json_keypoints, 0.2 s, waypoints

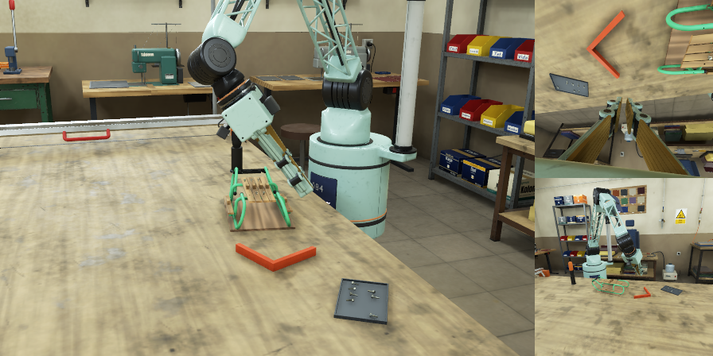R 645 399 160, -42 42 -80, -72 -69 1, 11. Base. Camera 1497 1235 547, -64 -71 -30, -75 66 1
{"arm": {"points": [695.3, 348.0, 256.1, 656.1, 409.6, 159.6, 633.8, 388.1, 159.9]}, "base": [0.0, 0.0, 0.000]}

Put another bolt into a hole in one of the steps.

{"arm": {"points": [693.7, 408.2, 250.3, 669.2, 462.0, 144.7, 645.7, 441.6, 144.4]}}
